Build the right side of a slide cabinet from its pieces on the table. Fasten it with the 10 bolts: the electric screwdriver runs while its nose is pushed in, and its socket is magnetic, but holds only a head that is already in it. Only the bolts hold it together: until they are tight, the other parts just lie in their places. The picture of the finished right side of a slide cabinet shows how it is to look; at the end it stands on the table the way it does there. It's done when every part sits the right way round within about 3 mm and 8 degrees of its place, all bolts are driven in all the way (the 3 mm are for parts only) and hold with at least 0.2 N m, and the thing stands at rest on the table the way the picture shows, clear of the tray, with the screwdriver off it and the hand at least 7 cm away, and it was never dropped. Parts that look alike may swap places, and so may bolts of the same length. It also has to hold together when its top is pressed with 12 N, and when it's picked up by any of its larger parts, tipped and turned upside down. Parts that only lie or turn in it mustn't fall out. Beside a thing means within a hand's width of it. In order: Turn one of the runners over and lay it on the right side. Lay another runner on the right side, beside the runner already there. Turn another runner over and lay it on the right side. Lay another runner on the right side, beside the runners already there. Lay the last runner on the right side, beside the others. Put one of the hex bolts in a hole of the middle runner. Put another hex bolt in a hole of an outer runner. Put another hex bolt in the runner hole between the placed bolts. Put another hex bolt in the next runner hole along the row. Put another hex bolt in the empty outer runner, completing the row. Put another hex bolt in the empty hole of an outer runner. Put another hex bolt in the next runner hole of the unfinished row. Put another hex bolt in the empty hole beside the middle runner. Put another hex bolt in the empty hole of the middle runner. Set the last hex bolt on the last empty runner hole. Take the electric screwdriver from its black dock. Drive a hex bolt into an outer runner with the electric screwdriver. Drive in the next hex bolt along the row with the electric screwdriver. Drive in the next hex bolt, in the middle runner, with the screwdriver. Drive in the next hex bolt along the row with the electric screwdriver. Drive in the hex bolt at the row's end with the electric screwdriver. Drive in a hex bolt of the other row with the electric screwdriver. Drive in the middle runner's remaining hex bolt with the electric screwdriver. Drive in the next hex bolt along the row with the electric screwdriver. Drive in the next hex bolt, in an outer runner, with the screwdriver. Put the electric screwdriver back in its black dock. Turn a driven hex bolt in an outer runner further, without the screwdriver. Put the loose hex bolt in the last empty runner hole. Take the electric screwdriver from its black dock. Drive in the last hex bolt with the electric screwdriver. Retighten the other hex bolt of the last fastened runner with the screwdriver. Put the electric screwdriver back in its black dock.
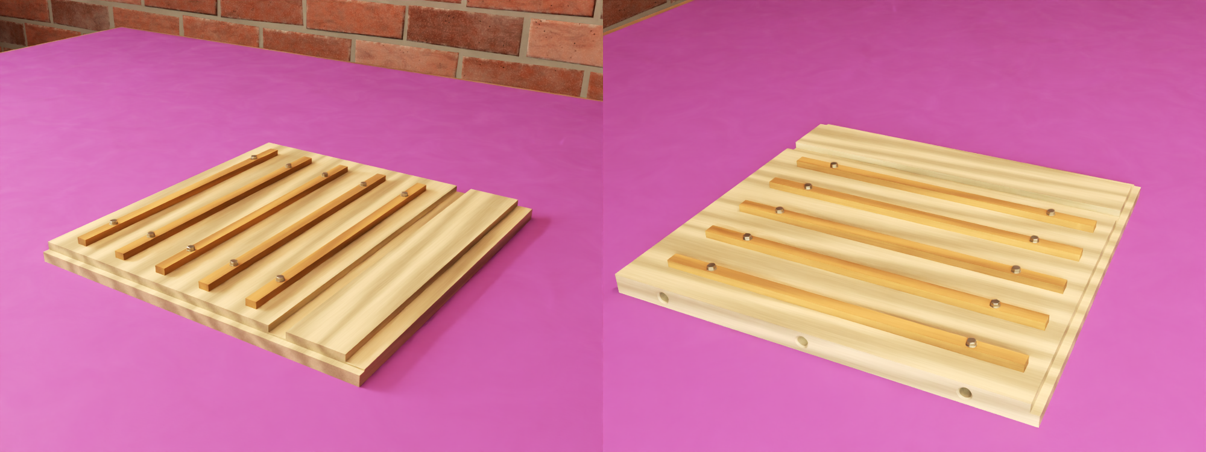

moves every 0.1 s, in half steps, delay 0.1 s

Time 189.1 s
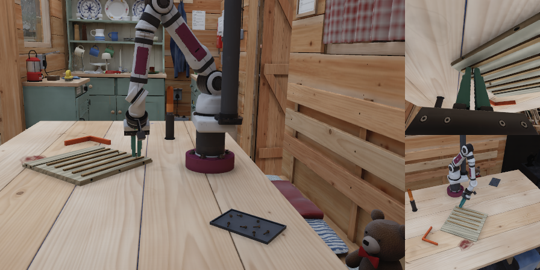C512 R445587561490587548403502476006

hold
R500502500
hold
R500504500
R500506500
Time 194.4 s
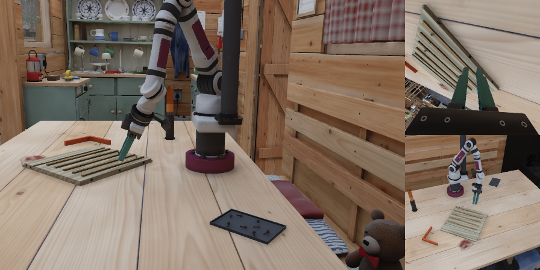C512 R438579529456585528514537408016

R509498443515440495500
R510498445516440497500
R511498447517440499500
R514496448517442499500
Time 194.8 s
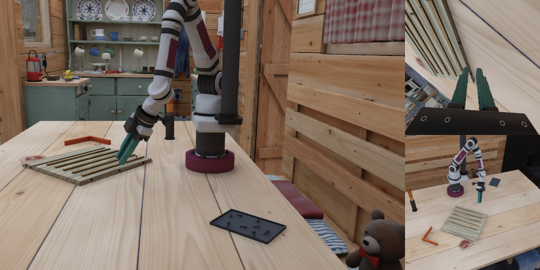C512 R440578517449584518551546428016

R517498446517442499500
R519498445518442501500
R521500444519440502500
R521500444519440502500
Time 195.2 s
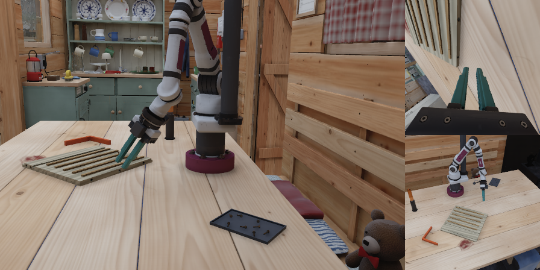C512 R443578506444583507575554461016

R523500444520442504500
R527500444518442505500
R530500445519442507500
R533500447519442507500
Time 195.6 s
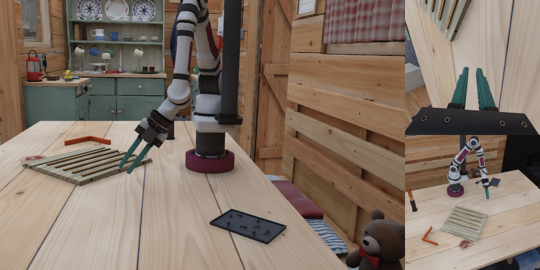C512 R447578494441581494581559504016

R535500447519442509500
R536500448518442511500
R539502451518442511500
R542502452518442511500
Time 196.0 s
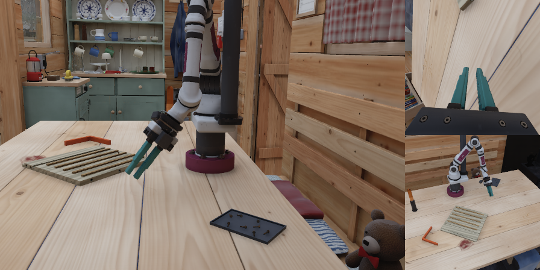C512 R454578483441578481566561544016

R544502451517444514500
R545502453518444516500
R547504454516444517500
R549504453516442517500
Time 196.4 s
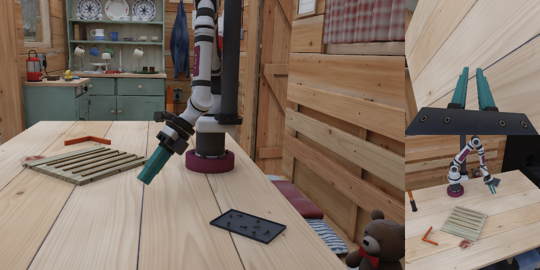C512 R465578472444576467531557576016

R554506454515442519500
R556506455515444519500
R560504457514444522500
R561504461514444522500
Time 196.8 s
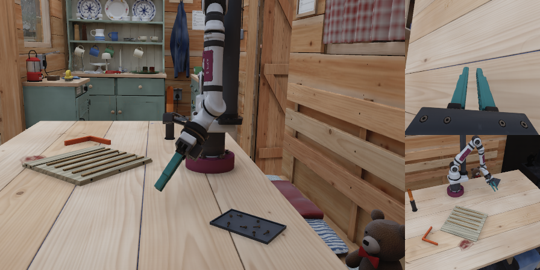C512 R475579463449573455495550587016

R562506463513444523500
R563508465513446523500
R567510467512446525500
R567508469510444526500
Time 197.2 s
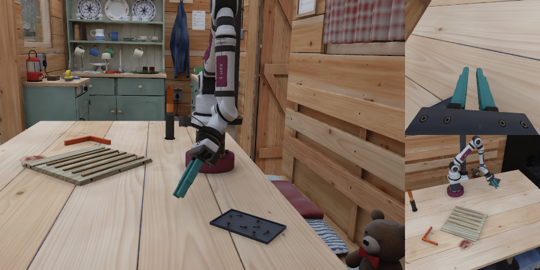C512 R488581455456570444453536581016

R568506471508444527500
R572506474508446527500
R572508476508448527500
R568510480505452526500
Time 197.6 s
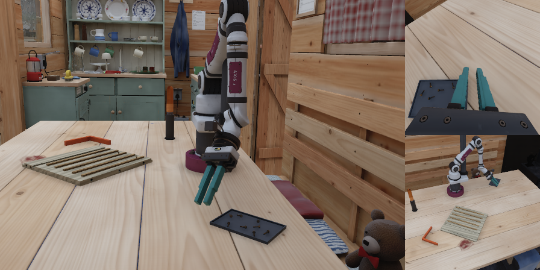C512 R503582449467567433420518557016

R557514485504460523500
R542520490501472517500
R524522496501482511500
R511518499
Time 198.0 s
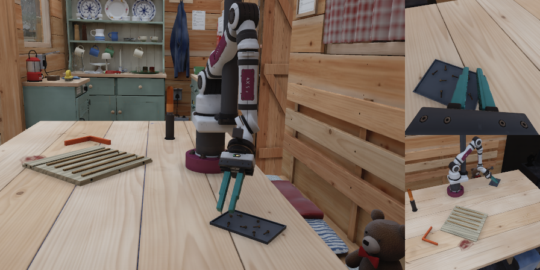C512 R516586446476564427405500531016

R503512501
hold
hold
hold
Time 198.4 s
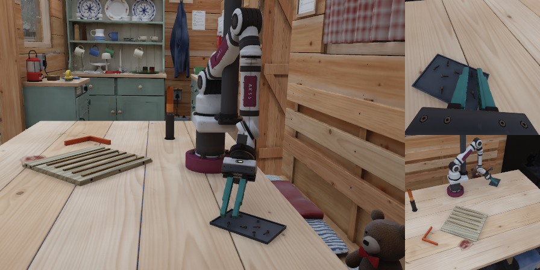C512 R516588446477563426404499529016

hold
hold
hold
hold
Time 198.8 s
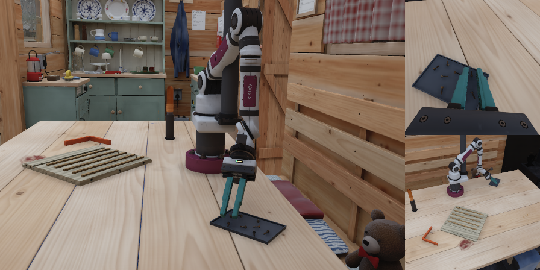C512 R516588446477563426404499529016

hold
hold
hold
hold
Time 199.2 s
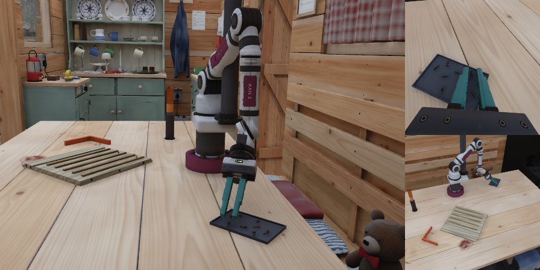C512 R516588446477563426404499529016

R500500500500500500497
R500502500
R500506500500500500507
R500510500
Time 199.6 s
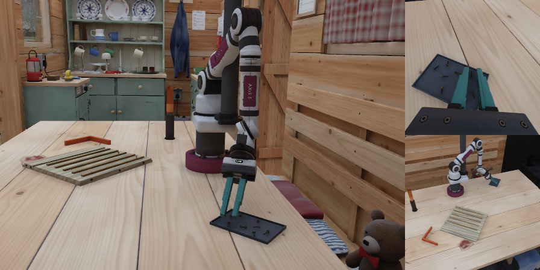C512 R516588446477563426404499529013

R500512500
R500514500
R500514500
R500510500
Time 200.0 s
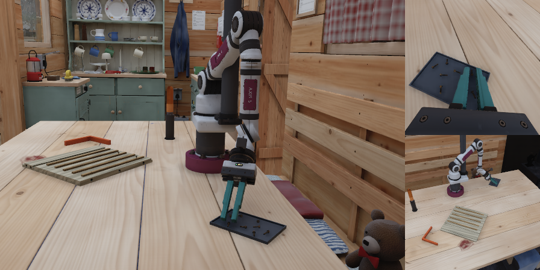C512 R516591446477563426404499529013

R500506500
hold
R501502502502500499487
hold
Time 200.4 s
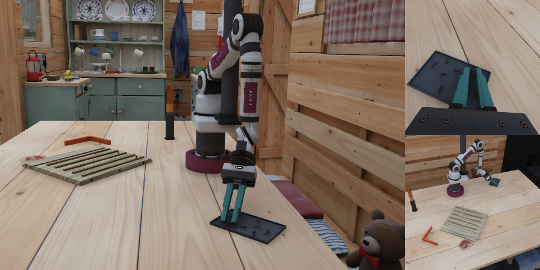C512 R516592446477563426404499529013

hold
hold
hold
hold
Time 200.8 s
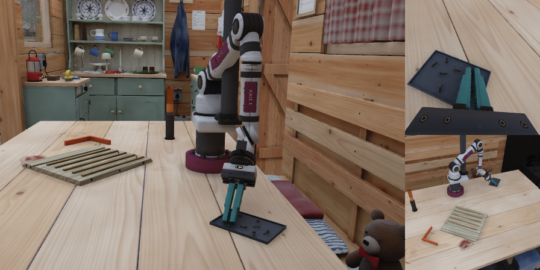C512 R516592446477564426404499529006

hold
hold
hold
hold
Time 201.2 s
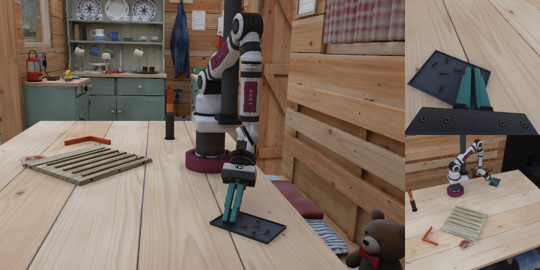C512 R516592446477564427404499529006

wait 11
R499498498
R497494499499502498500
R487488501499508494500
R477484504499516489500
